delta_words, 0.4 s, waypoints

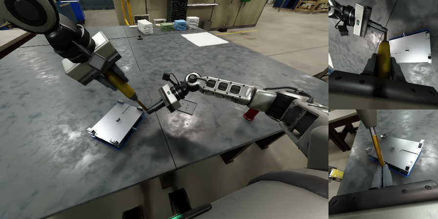R -61 353 325, -83 47 -28, -31 1 95, 2. L -139 197 299, 25 89 39, -79 42 -45, 34. Base. Head -18 47. Camera 457, 0 73 68, 100 0 0

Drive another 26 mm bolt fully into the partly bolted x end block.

R down 1 tipleft 1 open 15 L right 0 tipaway 0 close 34 B500500500 E500500
